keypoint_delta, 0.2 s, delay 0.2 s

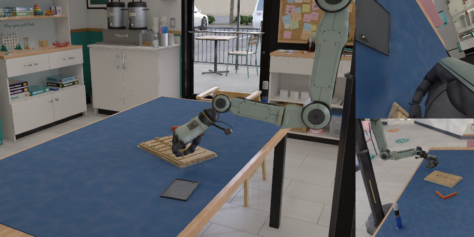R 15 584 1480, -24 90 36, -86 -3 -51, 0, tips 22 46 128, 25 67 130, 8 53 84, -13 49 75. Base. Camera 637, 0 28 96, 100 1 0

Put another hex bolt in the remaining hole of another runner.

R532513577466462547468463544t500500499i500499499m500500501r500500500
